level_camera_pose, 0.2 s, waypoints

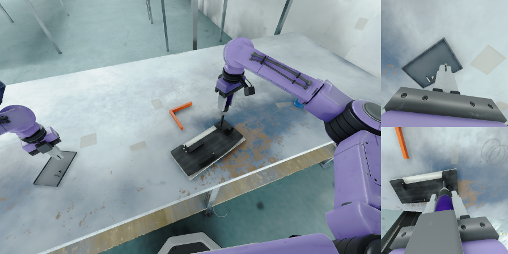R 136 459 475, -1 100 1, 79 0 62, 37. L -524 595 326, 3 100 -4, 75 1 66, 2. Base. Camera 635, 0 78 62, 100 0 0
R534615369499600501579500562037 L369649332503600496575501566002 B500500500

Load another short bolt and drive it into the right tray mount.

R535616368499600502579500562001 L369649332503600496575501566005
